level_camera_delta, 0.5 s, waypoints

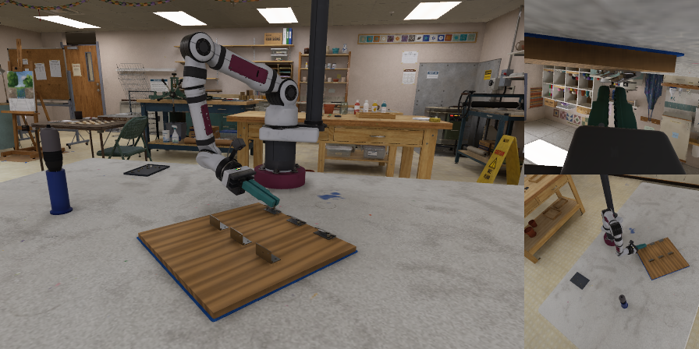R 28 254 717, 71 30 -63, 66 0 75, 5. Camera 295, 0 26 97, 100 -2 0

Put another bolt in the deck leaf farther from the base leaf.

R500503500499500501501
